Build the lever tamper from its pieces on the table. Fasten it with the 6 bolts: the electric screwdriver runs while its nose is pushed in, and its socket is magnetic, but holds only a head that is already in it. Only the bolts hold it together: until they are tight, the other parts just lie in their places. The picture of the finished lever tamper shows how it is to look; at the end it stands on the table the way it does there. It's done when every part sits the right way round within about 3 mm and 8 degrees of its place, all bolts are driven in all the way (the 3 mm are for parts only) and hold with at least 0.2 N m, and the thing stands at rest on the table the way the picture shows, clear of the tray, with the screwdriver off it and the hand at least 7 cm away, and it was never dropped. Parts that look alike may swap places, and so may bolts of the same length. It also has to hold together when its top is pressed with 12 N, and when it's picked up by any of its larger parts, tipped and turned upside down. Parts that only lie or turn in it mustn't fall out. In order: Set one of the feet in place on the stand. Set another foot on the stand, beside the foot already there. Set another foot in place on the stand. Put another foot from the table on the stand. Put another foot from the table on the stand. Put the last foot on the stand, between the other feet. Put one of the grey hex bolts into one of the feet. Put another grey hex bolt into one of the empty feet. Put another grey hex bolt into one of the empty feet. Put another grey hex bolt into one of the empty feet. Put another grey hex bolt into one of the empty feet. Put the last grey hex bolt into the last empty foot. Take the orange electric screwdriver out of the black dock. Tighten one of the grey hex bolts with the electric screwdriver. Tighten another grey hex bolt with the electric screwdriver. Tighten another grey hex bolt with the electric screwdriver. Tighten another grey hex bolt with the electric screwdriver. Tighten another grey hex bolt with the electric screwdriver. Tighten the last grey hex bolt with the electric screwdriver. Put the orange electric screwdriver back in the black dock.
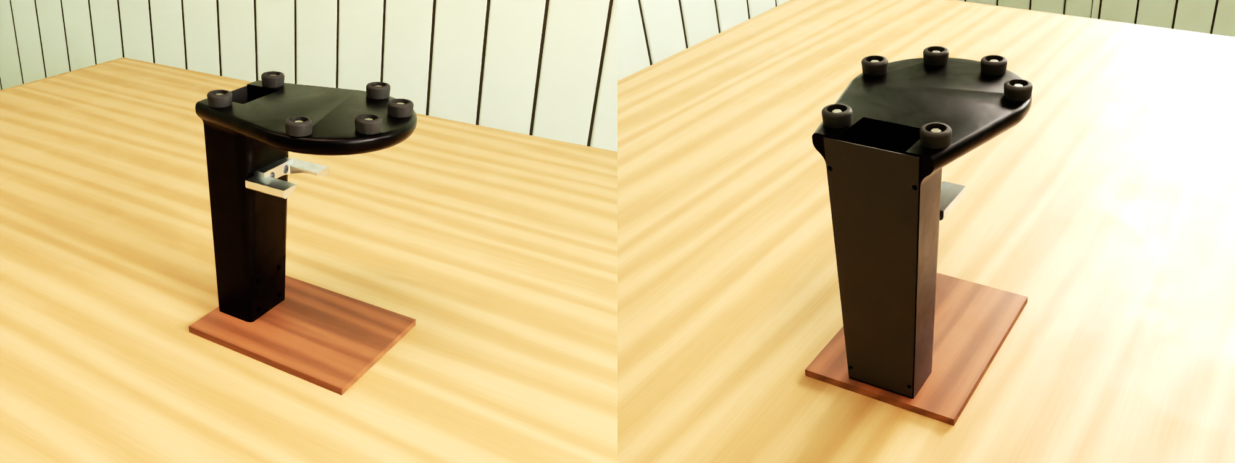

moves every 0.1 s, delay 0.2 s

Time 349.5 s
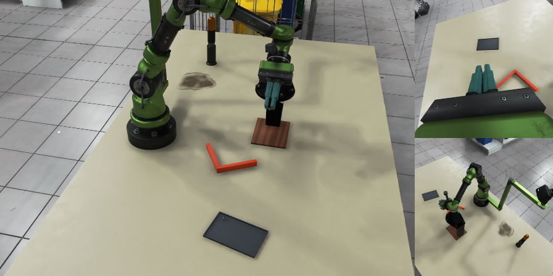C537 R550664509482557420403503523006e489601543

R523487543489485503500
R523488545488485502500
R523489546487486501500
R521493547486486500500
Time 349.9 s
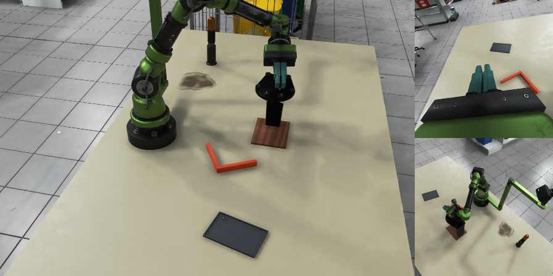C537 R560658528500542409400501500006e494603553

R519498547485487499500
R518502547483487498500
R517507544481488497500e516521532
R512513537481489496500
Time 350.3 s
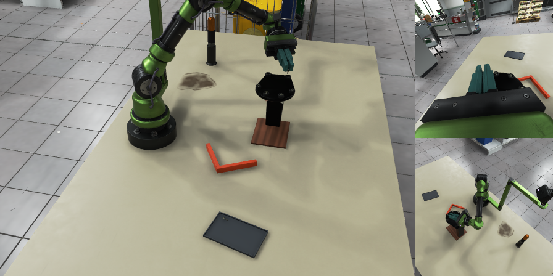C537 R568657549519520404402500480006e499609566

R505516527483491496500
R499516516488493496500
R497513507493496498500
R498508501
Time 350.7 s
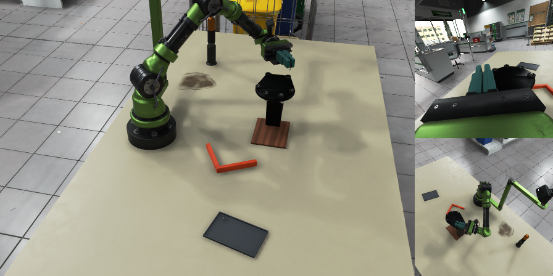C537 R570663561533494406406500467006e504617578

R499505499
hold
R500500500500500500500
hold
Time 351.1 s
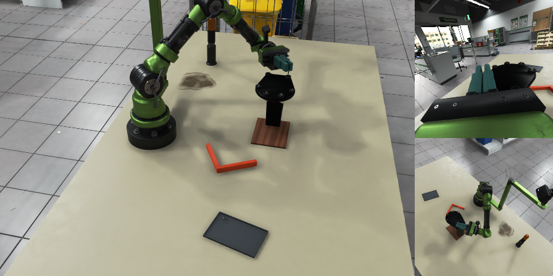C537 R570665561534492406406499466006e504618579

R500500500
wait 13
R500501500499500499500
R500502500
R500503500499499500500
R500503500
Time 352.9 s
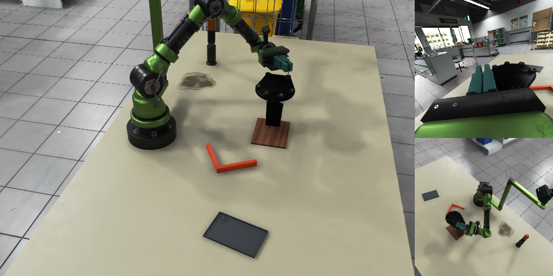C537 R570666561534491406406500466006e505619579

R500503500
R500503500
R500503500
R500502500
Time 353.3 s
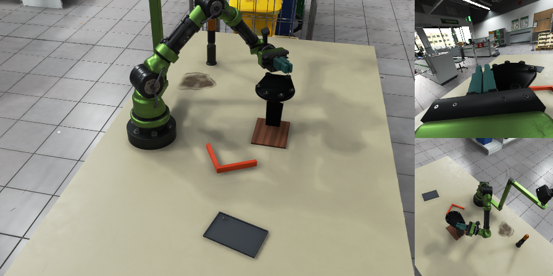C537 R570667561535490407406500465006e505619580

R500501500
R501501500
R500501500498500499500
R500501500495500498500
